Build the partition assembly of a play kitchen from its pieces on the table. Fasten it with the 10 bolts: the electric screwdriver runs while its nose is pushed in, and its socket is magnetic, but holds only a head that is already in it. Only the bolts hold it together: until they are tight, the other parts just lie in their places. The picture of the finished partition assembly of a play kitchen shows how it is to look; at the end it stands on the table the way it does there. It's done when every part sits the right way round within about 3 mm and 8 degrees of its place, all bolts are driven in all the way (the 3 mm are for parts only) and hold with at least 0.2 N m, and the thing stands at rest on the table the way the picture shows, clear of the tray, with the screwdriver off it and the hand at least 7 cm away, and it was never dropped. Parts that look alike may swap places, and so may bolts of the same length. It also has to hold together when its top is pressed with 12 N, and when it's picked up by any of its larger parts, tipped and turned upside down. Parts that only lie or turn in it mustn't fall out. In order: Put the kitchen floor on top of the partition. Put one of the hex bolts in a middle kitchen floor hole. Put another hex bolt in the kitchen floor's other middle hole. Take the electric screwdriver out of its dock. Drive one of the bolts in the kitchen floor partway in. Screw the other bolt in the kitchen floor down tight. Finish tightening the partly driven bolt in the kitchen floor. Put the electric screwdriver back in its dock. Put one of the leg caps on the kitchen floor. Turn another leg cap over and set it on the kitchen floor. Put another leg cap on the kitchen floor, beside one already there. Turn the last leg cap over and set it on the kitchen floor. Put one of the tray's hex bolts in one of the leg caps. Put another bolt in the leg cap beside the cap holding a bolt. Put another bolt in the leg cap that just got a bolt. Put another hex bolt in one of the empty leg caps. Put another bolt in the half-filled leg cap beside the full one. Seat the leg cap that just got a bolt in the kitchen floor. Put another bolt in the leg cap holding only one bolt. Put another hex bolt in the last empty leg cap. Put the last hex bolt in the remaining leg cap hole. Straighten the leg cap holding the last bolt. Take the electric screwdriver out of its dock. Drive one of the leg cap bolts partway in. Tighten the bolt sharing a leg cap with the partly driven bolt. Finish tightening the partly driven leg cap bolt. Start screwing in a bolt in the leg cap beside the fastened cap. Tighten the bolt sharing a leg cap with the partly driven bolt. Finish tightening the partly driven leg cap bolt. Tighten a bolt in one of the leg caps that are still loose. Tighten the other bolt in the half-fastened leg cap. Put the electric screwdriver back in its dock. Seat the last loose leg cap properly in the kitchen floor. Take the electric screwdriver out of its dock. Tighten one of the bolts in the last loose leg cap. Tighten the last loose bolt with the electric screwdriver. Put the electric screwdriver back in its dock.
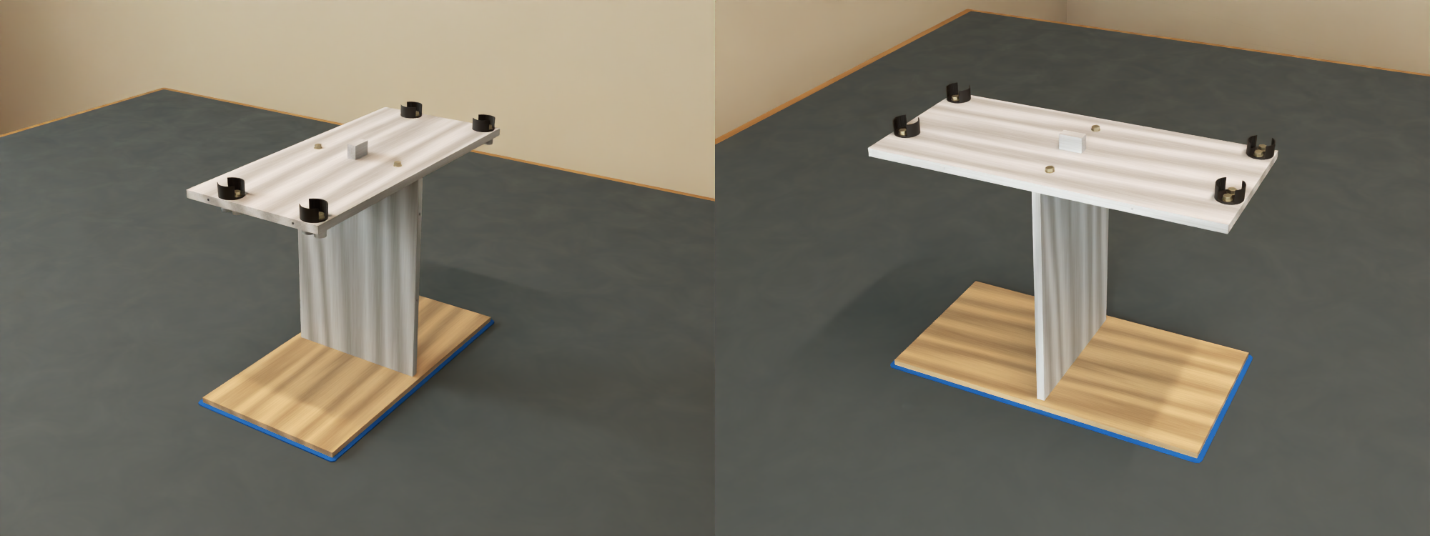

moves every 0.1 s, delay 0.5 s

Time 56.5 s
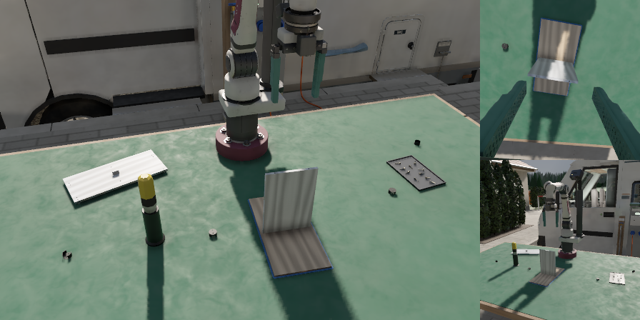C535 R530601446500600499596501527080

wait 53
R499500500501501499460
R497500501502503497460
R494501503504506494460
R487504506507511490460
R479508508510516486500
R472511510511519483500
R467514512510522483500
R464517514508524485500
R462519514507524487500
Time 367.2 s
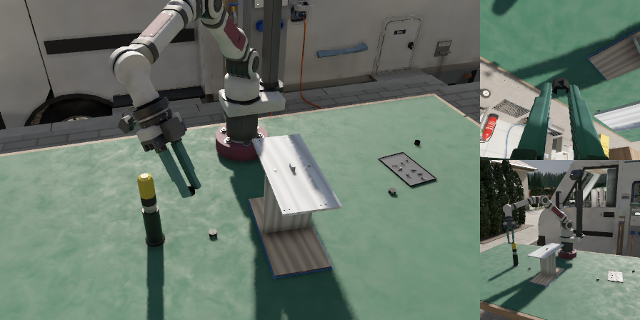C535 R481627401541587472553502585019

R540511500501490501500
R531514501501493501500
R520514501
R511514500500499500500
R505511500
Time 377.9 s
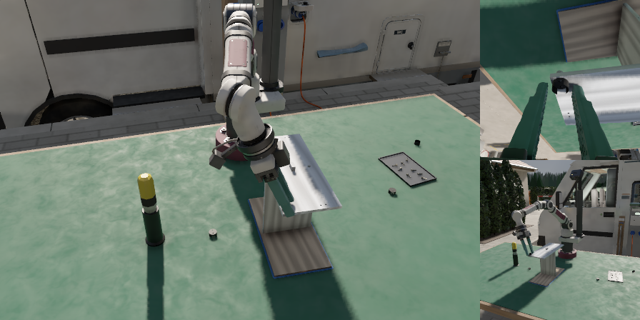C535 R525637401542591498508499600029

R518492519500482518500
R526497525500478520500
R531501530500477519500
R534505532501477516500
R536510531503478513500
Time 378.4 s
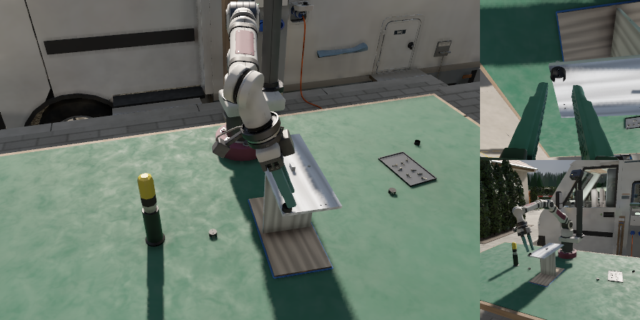C535 R526631404532595500499500600029

R537514530504479510500
R537515529504481507500
R537517529505482504500
R538519529506483502500
R539520530507484499500
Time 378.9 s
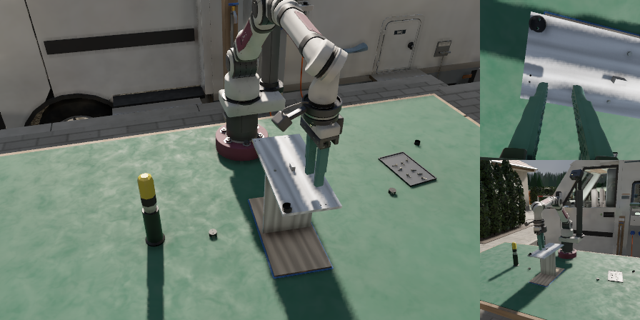C535 R542631418498600506460494592029

R538522530509486496500
R538523529510488493500
R539525528511490491500
R539526528513492488500
R539526529515494485500
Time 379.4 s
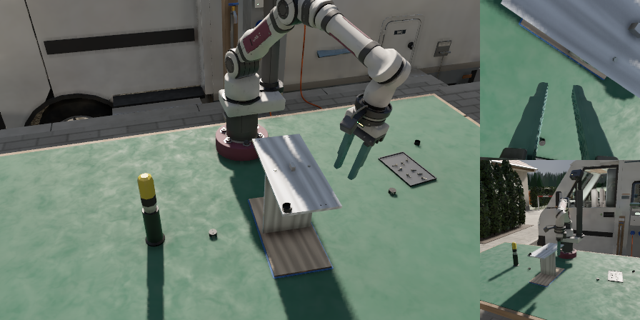C535 R560639433485598510435482574029

R538527530516496482500
R537527530518499480500
R535528529519502479500
R532529526520505478500
R527529523519506479500
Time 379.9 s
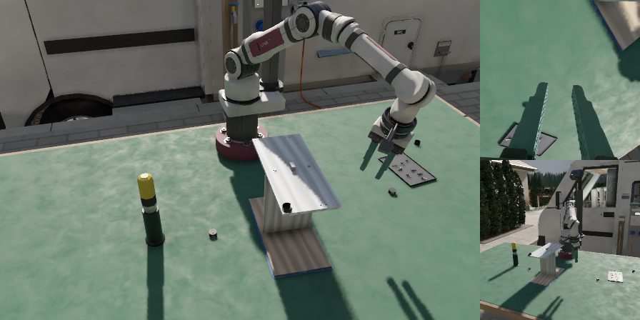C535 R580652449492596526418479554029

R521529518515506483500
R515527513510506488500
R509523508505504493500
R504518504502502496500
R502512501
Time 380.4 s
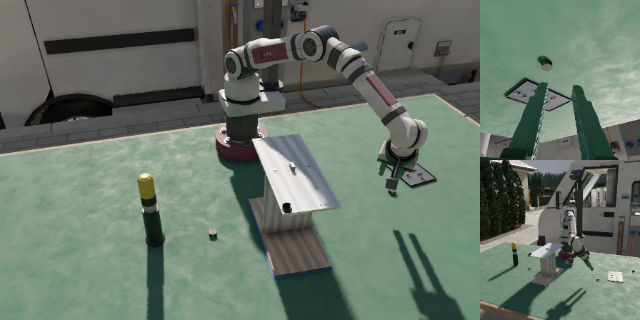C535 R599667465522580556412491547029

R501506499
hold
R500501500500501500500
R500500500
hold
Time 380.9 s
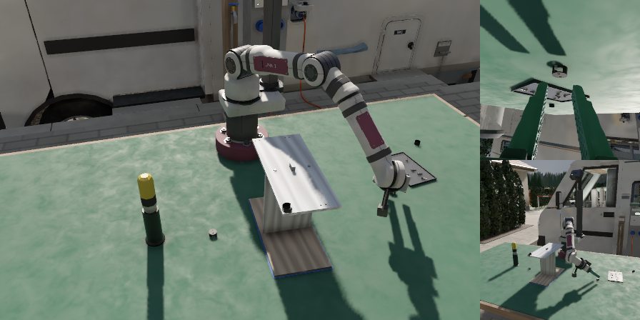C535 R606681473539564566414499551029

hold
hold
hold
hold
hold
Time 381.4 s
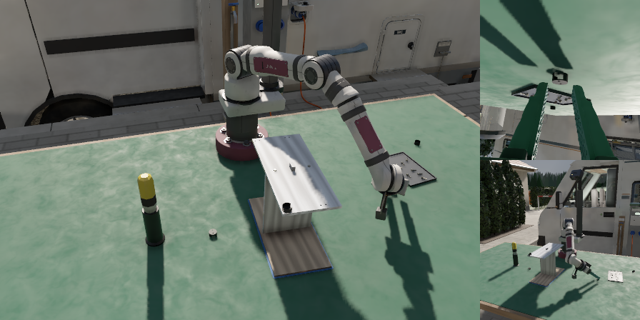C535 R606682472540564566415499552029

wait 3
R501502501
R503506504
R503507504
R501506502
hold
hold
R500500499500500500471
hold
hold
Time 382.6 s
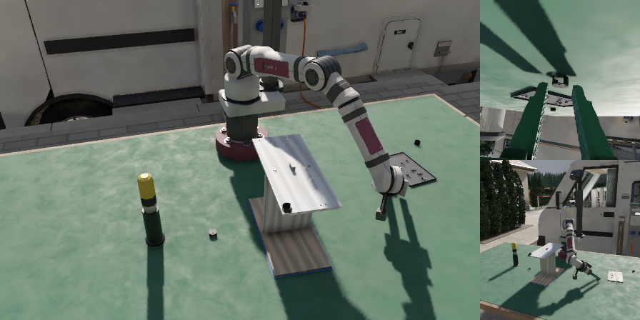C535 R607684474540564566415499552029

hold
hold
hold
hold
hold
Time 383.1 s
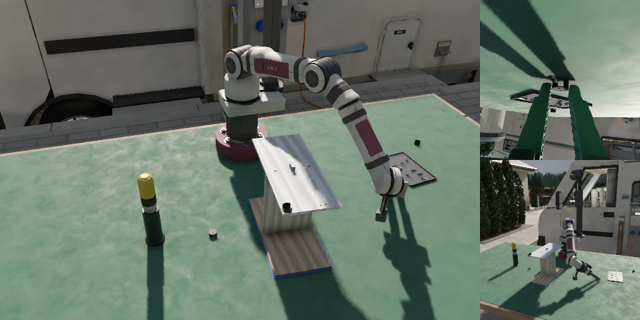C535 R607684473540564566415499552019

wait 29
R499498500
R499495500499499500500
R499491499497499501500
R499488498494499503500
R497487496489498506500
R495489492483497509500
R491492488477496512500
R488495484472496514500
R487496480469497514500
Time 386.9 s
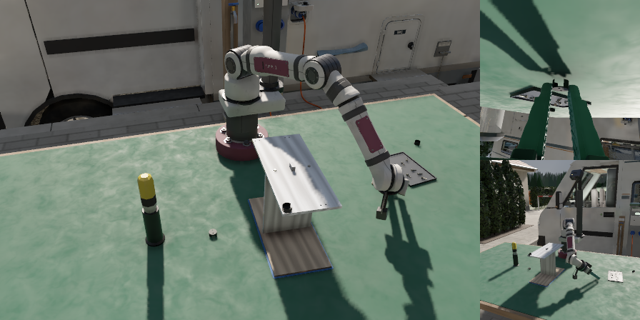C535 R607682473539566564414500552019

R487496476468498514500
R487496473470500515500
R487497470471504517500
R489498469474509518500
R491500469476513518500
